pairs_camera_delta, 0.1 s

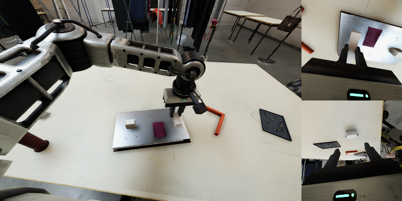R 665 206 248, -60 26 75, -43 69 -58, 75. L 101 54 413, 0 69 73, -99 7 -7, 22. Base. Head 6 46. Camera 429, 0 -69 -72

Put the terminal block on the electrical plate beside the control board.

R: position x=+3 y=+11 z=+3 rotation rx=-2.0 ry=-0.4 rz=+3.9 | L: position x=+3 y=+8 z=+7 rotation rx=-0.1 ry=-0.1 rz=-0.3 grip=-22
